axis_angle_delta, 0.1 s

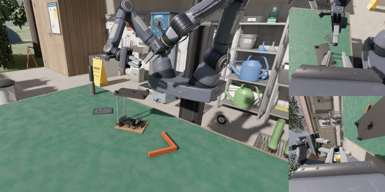R 405 -70 326, 0 98 -20, 0 -20 -98, 17. L 398 -3 355, 0 -71 -71, -100 0 0, 34. Base. Camera 1045 529 501, -70 -61 -37, -66 75 3

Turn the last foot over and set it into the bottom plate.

right position: 1.3 -1.2 -1.7; rotation: -1.00 -0.01 0.00 15.7; gripper: 0.0
left position: 0.0 0.0 0.0; rotation: -0.74 -0.54 -0.40 0.1
